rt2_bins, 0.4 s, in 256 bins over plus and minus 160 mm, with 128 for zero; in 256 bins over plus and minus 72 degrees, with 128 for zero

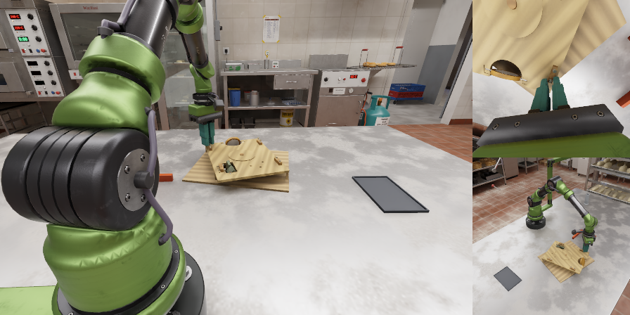R 506 -47 58, 0 0 -100, -67 74 -1, 11. Camera -174 -122 314, 90 -2 -43, -3 -100 -1

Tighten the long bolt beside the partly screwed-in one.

0 125 129 128 128 129 186 225
